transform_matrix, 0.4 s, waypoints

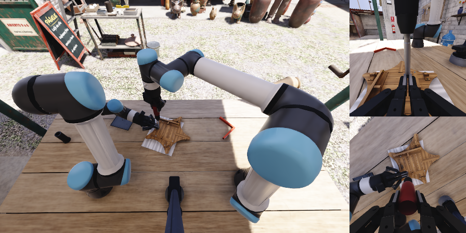R 379 98 300, -2 0 -100, -57 -82 1, 34. L 383 118 99, -34 -92 -20, -94 35 1, 3. Camera -87 -1 855, 59 0 -81, -1 -100 0
right matrix: 0.821 -0.571 -0.017 0.379 -0.571 -0.821 -0.001 0.098 -0.013 0.010 -1.000 0.300; gripper: 0.034
left matrix: -0.063 -0.938 -0.342 0.383 -0.185 0.348 -0.919 0.118 0.981 0.005 -0.195 0.099; gripper: 0.003

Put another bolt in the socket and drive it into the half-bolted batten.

right matrix: 0.820 -0.572 -0.019 0.379 -0.572 -0.820 0.005 0.098 -0.018 0.007 -1.000 0.299; gripper: 0.000
left matrix: -0.063 -0.939 -0.339 0.383 -0.184 0.345 -0.920 0.118 0.981 0.004 -0.194 0.099; gripper: 0.000
